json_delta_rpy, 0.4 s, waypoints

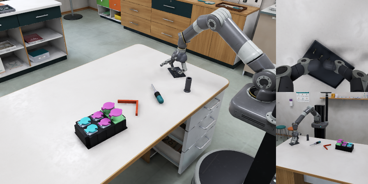R 690 -154 27, 8 5 -100, 100 -1 8, 5, tips 0 -16 157, 30 124 157, 0 12 160, -30 124 158. Base. Camera -129 1197 915, 55 -61 -57, -74 -67 1

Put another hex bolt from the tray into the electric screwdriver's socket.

{"arm": {"position": {"x": 0.3, "y": 1.5, "z": -4.9}, "rotation": {"roll": 0.0, "pitch": 0.0, "yaw": -1.2}, "thumb": {"thumb_x": 0.0, "thumb_y": 0.2, "thumb_z": 0.2}, "index": {"index_x": 0.0, "index_y": 0.6, "index_z": -0.6}, "middle": {"middle_x": 0.0, "middle_y": 1.1, "middle_z": 0.4}, "ring": {"ring_x": 0.0, "ring_y": 0.7, "ring_z": -0.5}}}
